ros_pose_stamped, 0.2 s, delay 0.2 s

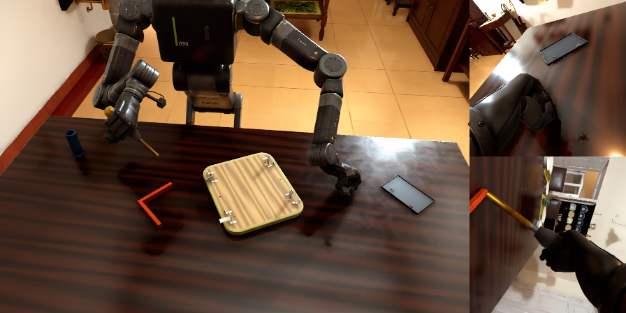R 548 -168 272, 48 -69 -54, 85 53 7, 0, tips 17 59 117, 24 47 123, 5 42 119, -10 39 73, -22 37 70. L 447 582 0, 20 16 -97, 61 -79 0, 0, tips 18 -35 106, 18 -58 108, 6 -43 74, -10 -40 66, -21 -39 59. Base. Camera 1299 286 943, -73 -8 -68, -11 99 -1
right_pose: {position: {x: 0.5481, y: -0.1676, z: 0.2721}, orientation: {x: 0.442, y: 0.758, z: -0.204, w: 0.433}}
right_gripper: {position: 0.0000}
right_thumb: {thumb_x: 0.0166, thumb_y: 0.0591, thumb_z: 0.1166}
right_index: {index_x: 0.0244, index_y: 0.0473, index_z: 0.1230}
right_middle: {middle_x: 0.0049, middle_y: 0.0415, middle_z: 0.1190}
right_ring: {ring_x: -0.0099, ring_y: 0.0386, ring_z: 0.0731}
right_little: {little_x: -0.0219, little_y: 0.0368, little_z: 0.0701}
left_pose: {position: {x: 0.4467, y: 0.5817, z: 0.0001}, orientation: {x: -0.938, y: -0.321, z: -0.122, w: 0.042}}
left_gripper: {position: 0.0004}
left_thumb: {thumb_x: 0.0175, thumb_y: -0.0354, thumb_z: 0.1065}
left_index: {index_x: 0.0183, index_y: -0.0584, index_z: 0.1081}
left_middle: {middle_x: 0.0061, middle_y: -0.0431, middle_z: 0.0736}
left_ring: {ring_x: -0.0098, ring_y: -0.0405, ring_z: 0.0660}
left_little: {little_x: -0.0210, little_y: -0.0390, little_z: 0.0592}
base: {forward: 0.0000, left: 0.0000, turn_left: 0.000}

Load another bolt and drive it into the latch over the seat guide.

right_pose: {position: {x: 0.5473, y: -0.1673, z: 0.2730}, orientation: {x: 0.443, y: 0.759, z: -0.203, w: 0.431}}
right_thumb: {thumb_x: 0.0229, thumb_y: 0.0679, thumb_z: 0.1117}
right_index: {index_x: 0.0199, index_y: 0.0380, index_z: 0.1188}
right_middle: {middle_x: 0.0050, middle_y: 0.0423, middle_z: 0.1195}
right_ring: {ring_x: -0.0099, ring_y: 0.0406, ring_z: 0.0657}
right_little: {little_x: -0.0209, little_y: 0.0390, little_z: 0.0597}
left_pose: {position: {x: 0.4463, y: 0.5816, z: -0.0048}, orientation: {x: -0.939, y: -0.320, z: -0.123, w: 0.042}}
left_gripper: {position: 0.0000}
left_index: {index_x: 0.0183, index_y: -0.0582, index_z: 0.1081}
left_middle: {middle_x: 0.0058, middle_y: -0.0434, middle_z: 0.0732}
left_ring: {ring_x: -0.0098, ring_y: -0.0405, ring_z: 0.0661}
left_little: {little_x: -0.0211, little_y: -0.0387, little_z: 0.0596}
base: {forward: 0.0000, left: -0.0002, turn_left: 0.000}
